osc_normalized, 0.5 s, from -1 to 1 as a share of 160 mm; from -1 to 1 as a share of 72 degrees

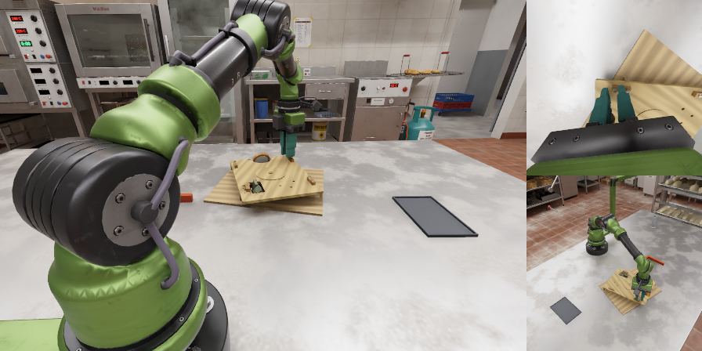R 533 -218 60, 0 -1 -100, -89 -46 1, 16. Camera -174 -122 314, 90 -2 -43, -3 -100 -1

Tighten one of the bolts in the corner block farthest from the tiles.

[-0.004, 0.005, -0.006, 0.000, 0.000, 0.000, 0.78]
